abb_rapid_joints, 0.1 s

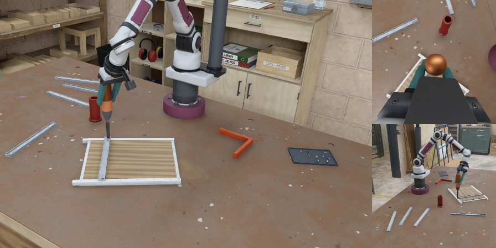R joints -5 33 95 -49 80 106, 383 -68 160, -17 -43 -89, -94 34 2, 36. Camera 1260 739 690, -77 -44 -46, -52 85 6
MoveAbsJ [-5.0,33.0,95.3,-49.4,79.7,105.7], vmax, fine, tool0;
g_MoveTo 36.4;

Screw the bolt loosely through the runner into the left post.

MoveAbsJ [-2.1,41.8,79.7,-50.9,94.1,90.0], vmax, fine, tool0;
g_MoveTo 26.4;
